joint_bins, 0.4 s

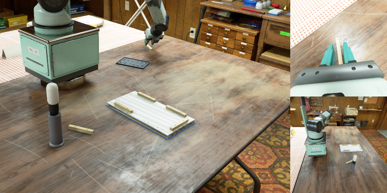R joints -64 80 29 68 33 31 69, -37 622 35, -62 34 -71, 48 87 0, 28. Camera 1155 -823 655, -57 68 -46, 75 66 5

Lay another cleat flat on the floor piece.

126 134 128 123 128 127 126 76
